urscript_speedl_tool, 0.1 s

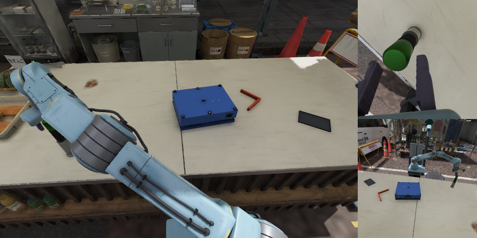R -460 451 443, -31 94 17, 45 -1 90, 48. Base. Camera 664, 0 72 70, 100 0 0

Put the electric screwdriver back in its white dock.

speedl(in_tool([0.020, -0.003, -0.092, 0.00, 0.00, 0.00]), a=5)
rq_move(87)
set_base([0.000, 0.000, 0.00])
